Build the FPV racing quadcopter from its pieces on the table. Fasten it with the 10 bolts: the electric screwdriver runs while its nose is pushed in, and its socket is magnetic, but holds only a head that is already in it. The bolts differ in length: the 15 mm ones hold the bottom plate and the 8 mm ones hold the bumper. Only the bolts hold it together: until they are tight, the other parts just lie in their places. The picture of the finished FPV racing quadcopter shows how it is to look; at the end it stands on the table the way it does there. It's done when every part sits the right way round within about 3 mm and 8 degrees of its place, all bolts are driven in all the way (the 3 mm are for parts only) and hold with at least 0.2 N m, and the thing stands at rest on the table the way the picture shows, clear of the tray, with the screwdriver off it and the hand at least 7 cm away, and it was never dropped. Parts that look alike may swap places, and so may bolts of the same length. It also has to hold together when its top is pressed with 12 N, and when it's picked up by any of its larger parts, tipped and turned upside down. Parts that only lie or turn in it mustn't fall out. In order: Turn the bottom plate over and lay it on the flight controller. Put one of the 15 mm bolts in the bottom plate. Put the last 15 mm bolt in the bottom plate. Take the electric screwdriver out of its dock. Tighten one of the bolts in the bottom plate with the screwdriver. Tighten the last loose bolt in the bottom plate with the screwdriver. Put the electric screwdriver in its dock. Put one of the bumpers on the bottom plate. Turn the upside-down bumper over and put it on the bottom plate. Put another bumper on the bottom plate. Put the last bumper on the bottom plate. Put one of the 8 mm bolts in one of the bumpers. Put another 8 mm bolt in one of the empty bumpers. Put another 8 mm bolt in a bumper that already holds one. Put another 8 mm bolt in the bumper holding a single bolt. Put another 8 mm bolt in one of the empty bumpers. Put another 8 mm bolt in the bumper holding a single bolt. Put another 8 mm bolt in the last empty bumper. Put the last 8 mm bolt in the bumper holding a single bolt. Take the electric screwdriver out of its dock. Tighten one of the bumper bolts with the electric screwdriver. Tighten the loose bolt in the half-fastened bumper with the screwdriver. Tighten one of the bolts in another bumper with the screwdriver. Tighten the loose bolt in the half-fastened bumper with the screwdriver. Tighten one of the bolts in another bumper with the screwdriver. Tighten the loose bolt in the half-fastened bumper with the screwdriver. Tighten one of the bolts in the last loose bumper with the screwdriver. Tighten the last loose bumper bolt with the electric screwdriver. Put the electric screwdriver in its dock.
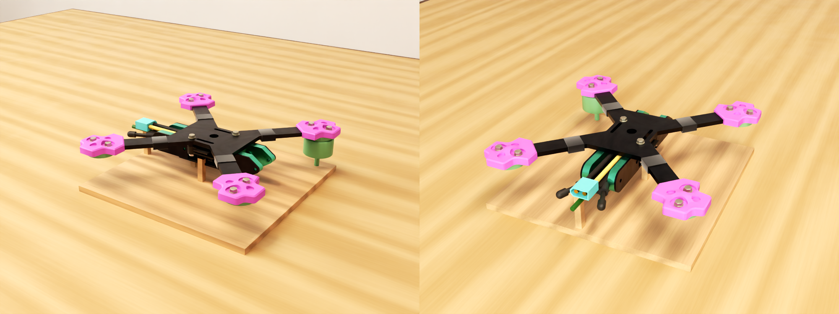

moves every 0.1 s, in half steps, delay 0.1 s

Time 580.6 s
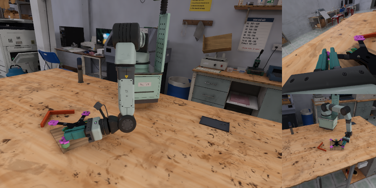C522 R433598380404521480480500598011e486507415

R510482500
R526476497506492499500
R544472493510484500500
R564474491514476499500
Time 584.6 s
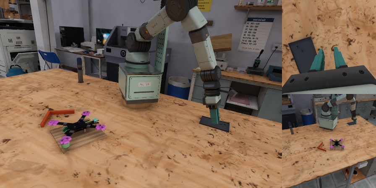C522 R600600424524595481446496416030e539478436

R569524560520466496500
R562526555520470496500
R552524545516474497500
R540520537512480498500
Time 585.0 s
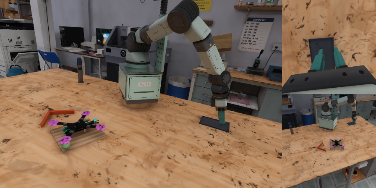C522 R613605436528596500466510407030e540491430

R525514524508486498500
R513508512
R505504503502498500500
hold
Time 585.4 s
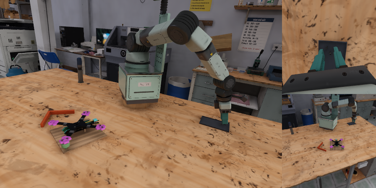C522 R618608440528596507474514405030e540496428

hold
hold
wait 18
R500500500500500500480
R500502500
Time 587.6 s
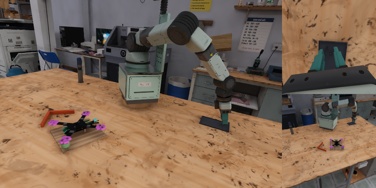C522 R618608440528596507474515405030e540497428

R500504502
R500508502
R500510500
R500510500
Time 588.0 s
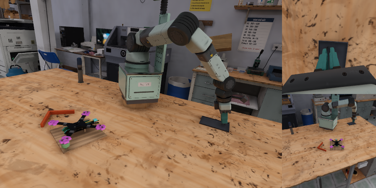C522 R618609441528596507474515405010e541498428

R500510500500498500500
R500510500
R500508500
R500508502
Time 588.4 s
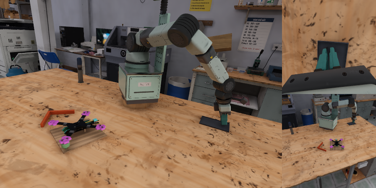C522 R618611441528596507475515404010e541499428

R502506500
R502506500
R500504500
R500504500
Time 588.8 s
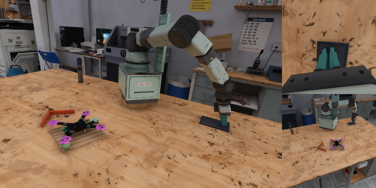C522 R618612441528596507475515404010e542500428

R500504500
R500504500
R500504500
R500504500
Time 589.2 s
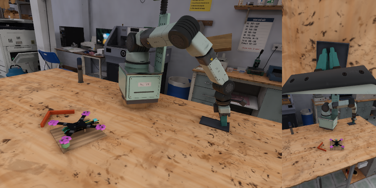C522 R618613441528596507475515404010e542501428

R500504500
R500500500
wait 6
R500500500500500500490
hold
hold
hold
hold
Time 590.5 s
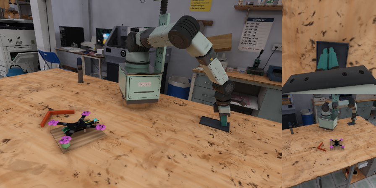C522 R618613441528596507475515404006e542501428

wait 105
R500498500
R500494500
R498484500
R496474501500502502500
R489458504499504504500
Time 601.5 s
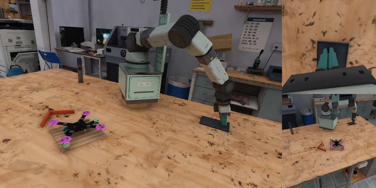C522 R618611441528596507475515404006e542499428

R480442510500506508500
R472426514498506511500
R467416517498508513500
R463408520499510515500
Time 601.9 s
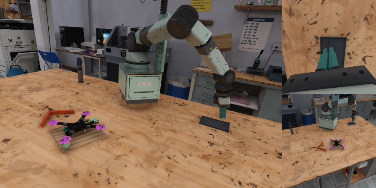C522 R613598443523597505470512405006e538485431

R461406518499510515500
R462408516499510515500
R465406517499510515500
R465408517499510515500
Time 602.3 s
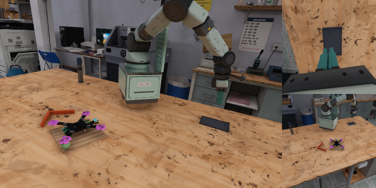C522 R606579446514599502462507408006e531470437

R463402518499510515500
R460404516499510515500
R462404514498510513500e457456521
R462406502498510509500e445474503
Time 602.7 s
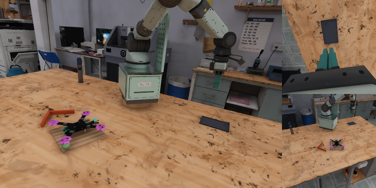C522 R598559450505600500455502411006e523458443

R457408488495510505500e435474503
R452418475492508500500
R445420462491508496500
R439428451489510494500
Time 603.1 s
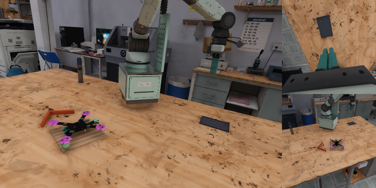C522 R590543448502600496450498413006e513453444

R434432448488510492500
R430440445486510491500
R425446444485512489500
R420452445485512489500
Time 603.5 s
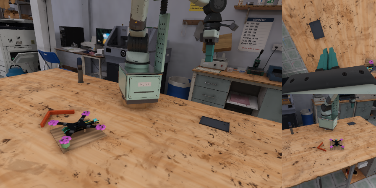C522 R575527436509599486443493418006e491442457

R416458448485512489500
R410464449484512489500
R404468450484514489500
R401476453484514491500
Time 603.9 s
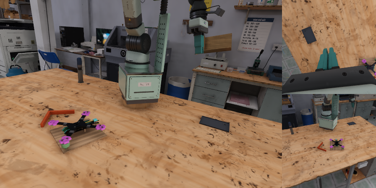C522 R557519425515595474436490424006e472439469

R399482455485512489500
R400490457485512489500
R400494457484514489500
R400502461484514489500
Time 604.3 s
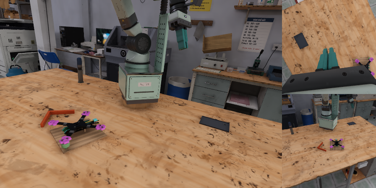C522 R539516417520591464429488431006e457442475

R399508465484512489500
R398516468484512489500
R394522470484512489500
R397526476485512489500
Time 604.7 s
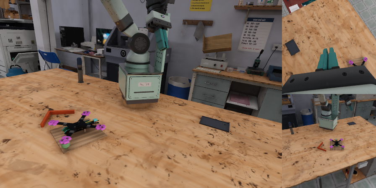C522 R518517409523585452422487439006e441449486

R398528480485512489500
R398532482486512491500
R401536485486512491500
R405542486486512491500
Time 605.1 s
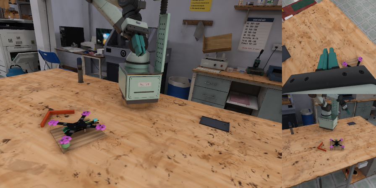C522 R495524404525576440416487448006e426460500

R406548488486512491500e467540549
R406550490486512491500
R407550496488512490500
R408554498488510490500
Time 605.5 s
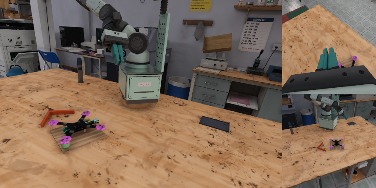C522 R478532402525569432411488455006e420467508

R409556496488510490500
R408564498486510491500
R411568502486510493500
R417568504488510492500e478580541
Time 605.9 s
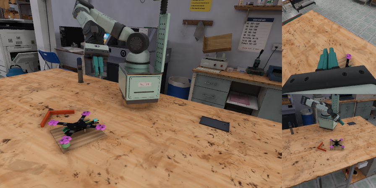C522 R459544401525560424408491463006e412484517

R417570504490512492500e486564533
R422572508488510492500
R424576509488510492500e491564526
R428580508490508492500
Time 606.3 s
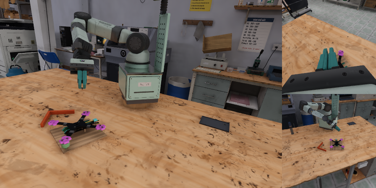C522 R440561403522551417405494471006e408502526

R431582510490508492500
R435586511490508492500
R441586512491508494500
R449586512493508495500
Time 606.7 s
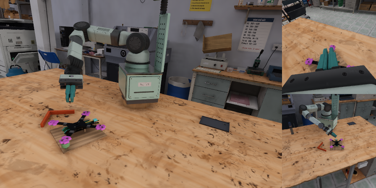C522 R426578404521544412403498476006e407516529

R458576513495506495500
R469558510495504497500
R479538506
R491518504
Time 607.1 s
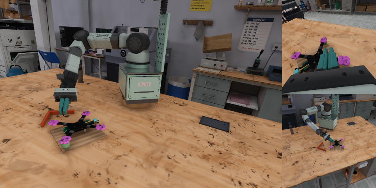C522 R418592407519539410402500480006e407526529

R496506501500502500500
hold
hold
R500500500
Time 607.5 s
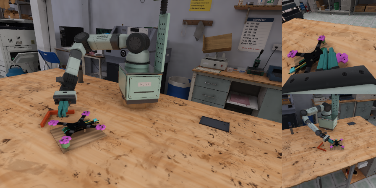C522 R418593407518539410402500481006e407527530

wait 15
R498500498
R494502499
R491502498
R491502496
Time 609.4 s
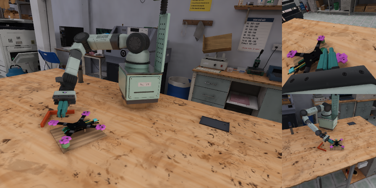C522 R416594407518539410402500481006e407526529

R491504494
R491506494
R491504494
R491504496
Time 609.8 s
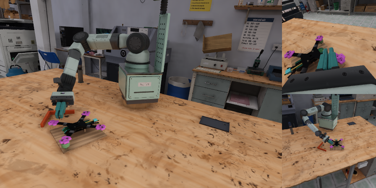C522 R415594405518539410402500480006e407526527

R489504496
R489504494
R491502494
R491504496
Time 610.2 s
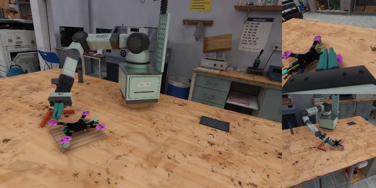C522 R413595404518539410402500480006e406525524

R489504496
R491504494
R491504494
R491504496
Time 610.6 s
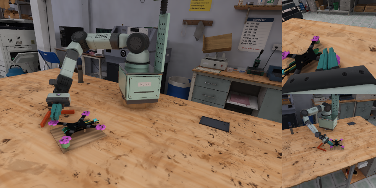C522 R411596403518539410402500481006e406525522

R493504497
R498506498
hold
R500504500
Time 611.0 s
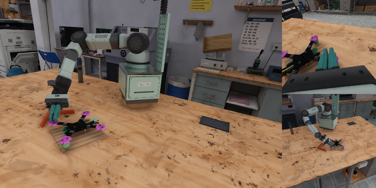C522 R410597403518539410402500481006e405525521

R500504500
hold
R500504500
hold
R500500500
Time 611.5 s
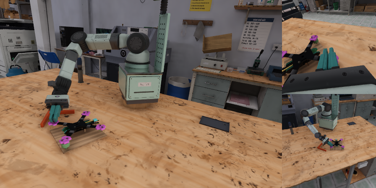C522 R410598403518539410402500481006e406526522

hold
hold
hold
hold
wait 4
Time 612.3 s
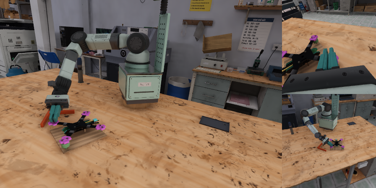C522 R410598403518539410402500481006e406526522

R498502498
hold
R498502498
hold
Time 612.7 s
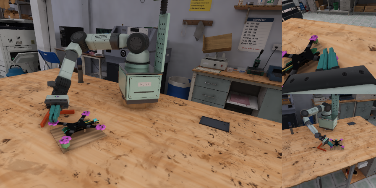C522 R410598403518539410402500480006e405526521

R500502498
R502504498
hold
hold
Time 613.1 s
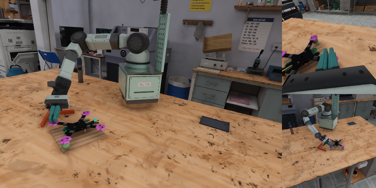C522 R410598402518539410402500481006e405526521

R500500498
hold
hold
R499500496
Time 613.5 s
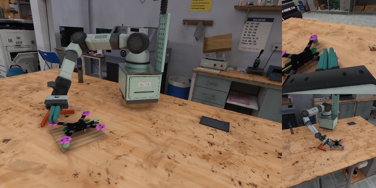C522 R410598402518539410402500481006e405526521

hold
R502500498498500498500
R504500497496500499500
R504500499489500498500
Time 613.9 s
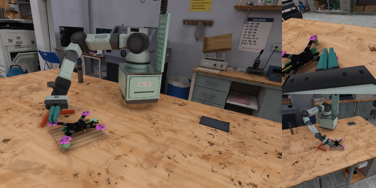C522 R409598402518538409402500481006e406527521

R502500502483500495500
R501502504476500495500
R501502504474498495500
R501504506474498495500
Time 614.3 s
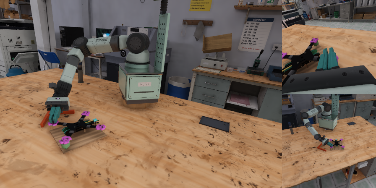C522 R410598403519524405402500481006e407536525

R501504506474500495500
R501502504476500495500
R501504504481500496500
R501504504489500496500
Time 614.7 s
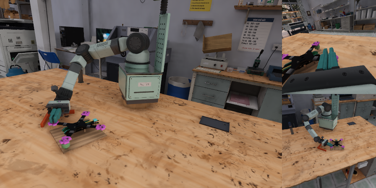C522 R409598403520506402402500480006e410546526

R501506504496500499500
hold
hold
hold
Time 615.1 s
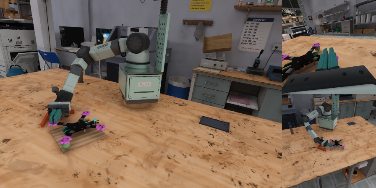C522 R409598404519503402402500481006e411548526

hold
R500506502504500499514
R500506502504500499505
hold
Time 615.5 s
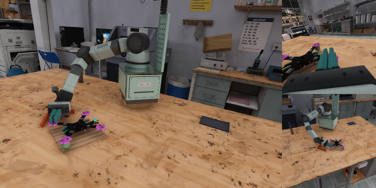C522 R410598404520504402402500480016e411548526

R496504501
hold
hold
hold
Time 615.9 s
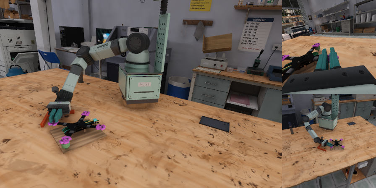C522 R410598404519504402402500481011e411548526

hold
hold
hold
hold
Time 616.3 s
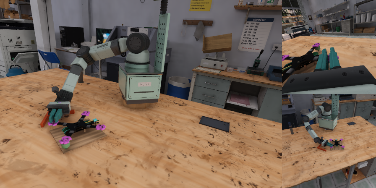C522 R410598404519504402402500481011e411548526

hold
hold
hold
hold
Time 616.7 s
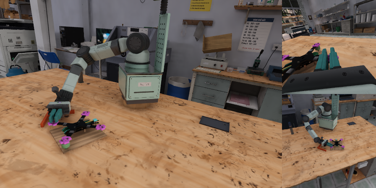C522 R410598404520504402402500480011e411548526

hold
hold
hold
hold
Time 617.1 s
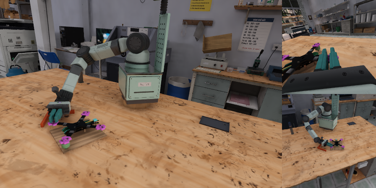C522 R410598404520504402402500480011e411548526

hold
hold
hold
hold
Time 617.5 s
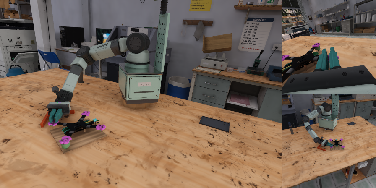C522 R410598404520504402402500480011e411548526

hold
hold
hold
hold
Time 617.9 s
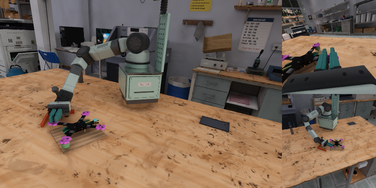C522 R410598404520504402402500480011e411548526

hold
hold
hold
hold
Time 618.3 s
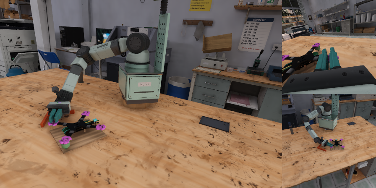C522 R410598404520504402402500480011e411548526

hold
hold
hold
hold
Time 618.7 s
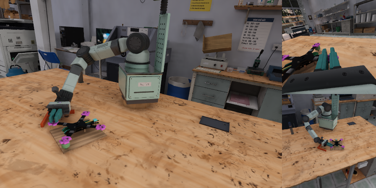C522 R410598404520504402402500480011e411548526

hold
hold
hold
hold
